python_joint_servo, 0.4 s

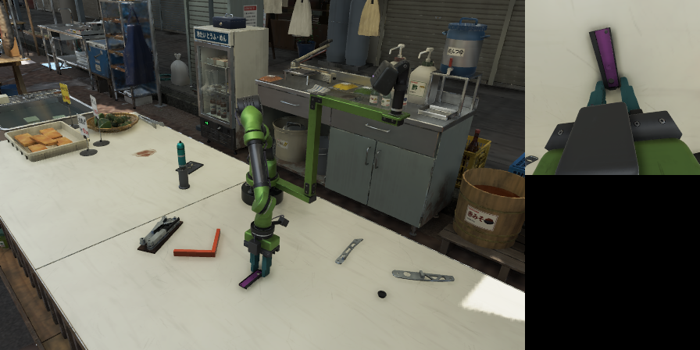R joints -33 40 18 99 -33 48 39, 321 325 14, 7 2 -100, 17 -98 0, 30. Camera 954 982 785, -62 -64 -45, -72 69 1
arm.servo_j([-0.573, 0.694, 0.310, 1.729, -0.581, 0.841, 0.685])
arm.gripper.move(0.030)

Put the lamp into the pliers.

arm.servo_j([-0.572, 0.688, 0.312, 1.729, -0.580, 0.848, 0.680])
arm.gripper.move(0.021)
